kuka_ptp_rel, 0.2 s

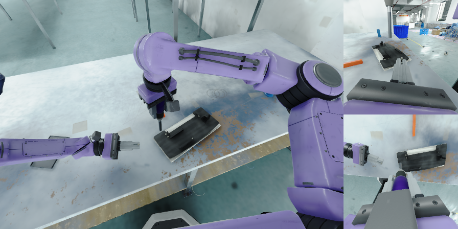R joints 104 24 96 103 -41 -118 89, 444 -12 260, 11 2 -99, 50 -87 3, 37. L joints 102 47 31 103 54 -65 35, 424 93 76, -4 -99 -12, -98 7 -21, 2. Torso joints 687. Base. Camera 126 -10 637, 61 -8 -78, -14 -99 0

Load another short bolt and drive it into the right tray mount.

R: PTP_REL {A1 0.66, A2 -5.05, A3 -1.21, A4 -4.55, A5 2.29, A6 0.14, A7 0.47}
R: GRIP(0.7)
L: PTP_REL {A1 -2.81, A2 -1.52, A3 2.71, A4 0.60, A5 3.90, A6 0.75, A7 2.09}
L: GRIP(5.3)
